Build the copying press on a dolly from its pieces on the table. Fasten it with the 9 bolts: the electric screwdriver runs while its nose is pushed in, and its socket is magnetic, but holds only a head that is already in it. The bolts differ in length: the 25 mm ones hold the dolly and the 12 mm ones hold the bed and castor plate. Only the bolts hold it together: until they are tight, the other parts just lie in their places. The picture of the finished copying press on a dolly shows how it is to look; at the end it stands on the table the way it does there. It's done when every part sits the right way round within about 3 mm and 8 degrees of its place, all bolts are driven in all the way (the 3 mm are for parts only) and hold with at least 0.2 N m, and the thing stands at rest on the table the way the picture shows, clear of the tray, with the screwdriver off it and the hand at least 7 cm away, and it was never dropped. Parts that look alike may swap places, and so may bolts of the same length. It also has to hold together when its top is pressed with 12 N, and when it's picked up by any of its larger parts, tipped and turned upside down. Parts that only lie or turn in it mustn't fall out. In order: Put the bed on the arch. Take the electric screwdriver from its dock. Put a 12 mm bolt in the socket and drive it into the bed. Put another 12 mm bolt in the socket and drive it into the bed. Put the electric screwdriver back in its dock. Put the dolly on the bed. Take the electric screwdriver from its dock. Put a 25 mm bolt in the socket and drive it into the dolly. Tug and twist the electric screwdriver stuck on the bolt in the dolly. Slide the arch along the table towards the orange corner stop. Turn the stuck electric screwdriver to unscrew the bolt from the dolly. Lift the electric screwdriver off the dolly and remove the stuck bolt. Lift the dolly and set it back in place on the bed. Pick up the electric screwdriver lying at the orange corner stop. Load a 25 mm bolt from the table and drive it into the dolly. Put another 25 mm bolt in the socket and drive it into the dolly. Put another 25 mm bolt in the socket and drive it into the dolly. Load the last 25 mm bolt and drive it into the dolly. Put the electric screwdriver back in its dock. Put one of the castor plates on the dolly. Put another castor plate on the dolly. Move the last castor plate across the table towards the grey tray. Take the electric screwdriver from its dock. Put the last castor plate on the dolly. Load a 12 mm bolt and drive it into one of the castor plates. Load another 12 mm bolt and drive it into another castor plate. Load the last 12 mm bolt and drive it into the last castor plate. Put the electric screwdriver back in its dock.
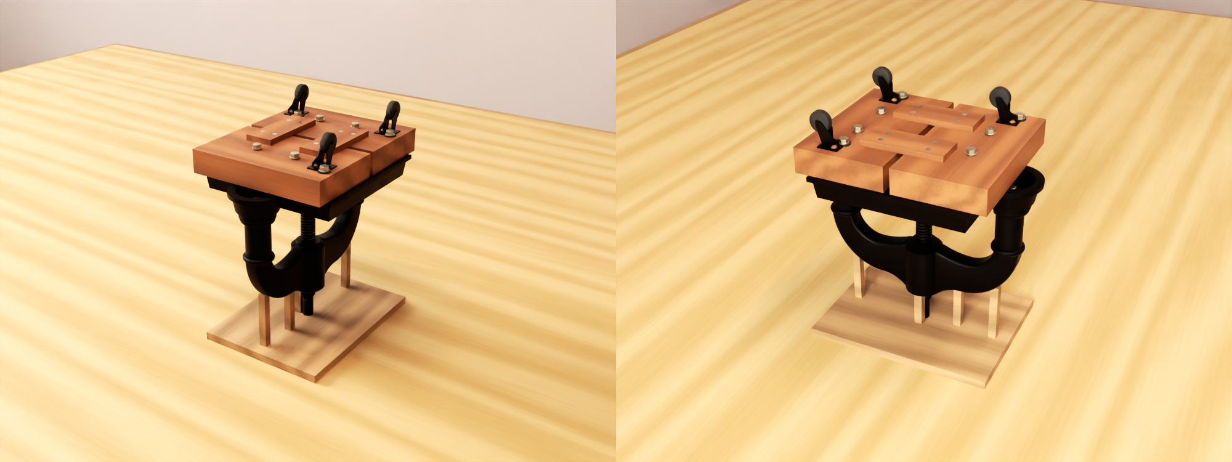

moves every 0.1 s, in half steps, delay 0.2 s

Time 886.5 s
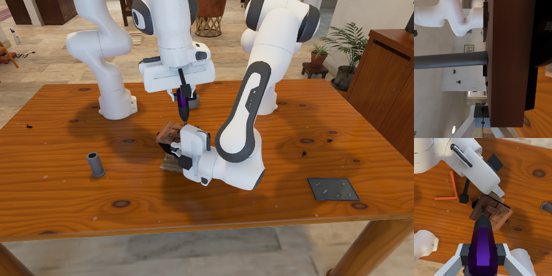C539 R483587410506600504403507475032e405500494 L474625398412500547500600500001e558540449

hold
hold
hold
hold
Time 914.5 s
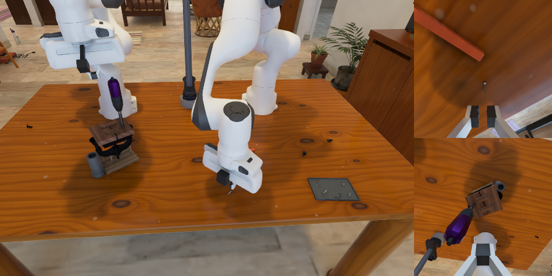C539 R418576420502600502403503474000e389502535 L521652381500600500578500438010e536526468

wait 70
L500498500
R500496500 L500496500
R500490500500498500540 L499488501499498501500
R500484500500496500540 L496480501499496504500
R503484500500488500540 L490472504497494511496
R504486501500480500540 L482468510496490516500
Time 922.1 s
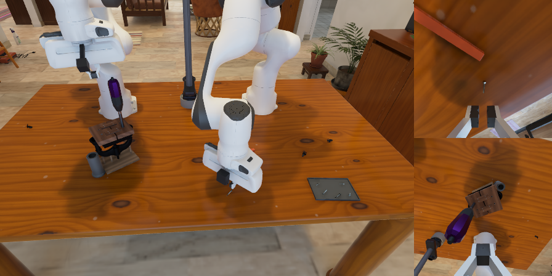C539 R418576420502600502404503474000e389502535 L520651381500600499579500438010e537525469

R507492501500474500527 L472464514494488520497
R507496501500468500500 L461464520494484525497
R507500501501464501500 L459468521493482530500
R509502503500462500500 L452474523495482531500
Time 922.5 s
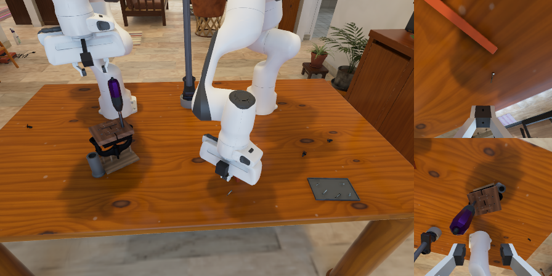C539 R419573421502600502408503461052e388502535 L516644383489599496582507443000e541520472

R509502503501464499500 L451480524495482531500
R507500501501464499500 L448484527496482533500
R507500501500464500500 L449486529497482531500
R509502503500464500500 L448484527499484533500
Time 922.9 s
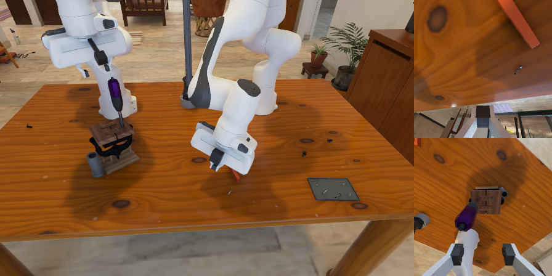C539 R420573421502600503423503437052e386502534 L506638388468594488586523455000e546515476

R509502503500464500500 L445486527499484533500
R508500500500464500500 L444486526500484534500
R508500500500464500500 L442486527502486535500e499498504
R507502501503464500500 L445488527503486534500
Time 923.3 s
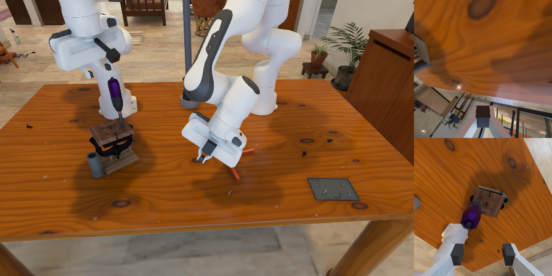C539 R422573422501600504446504416052e383502532 L494635395446582480582545466000e549513476

R507502501503464500500 L444488529503488534500
R509502503500464500500 L445488527503488534500
R509500503500464500500 L445488527504488535500
R507500501500464500500 L446488526506490537500
